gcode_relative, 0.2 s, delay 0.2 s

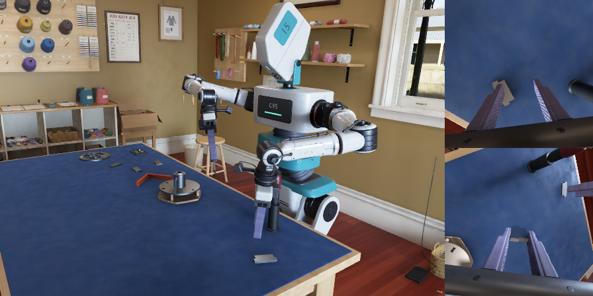R 439 -18 221, 17 45 -88, 55 70 46, 32. L 508 328 92, -5 -17 -98, -68 -72 15, 58. Base. Camera 1215 1081 622, -58 -78 -26, -81 59 3

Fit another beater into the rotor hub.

T1 G91 G1 X-1.2 Y-37.2 Z-8.2 A-6.8 B-3.6 C13.8 S0.0
T2 G91 G1 X2.9 Y9.4 Z-17.4 A2.5 B-0.6 C4.5 S58.4
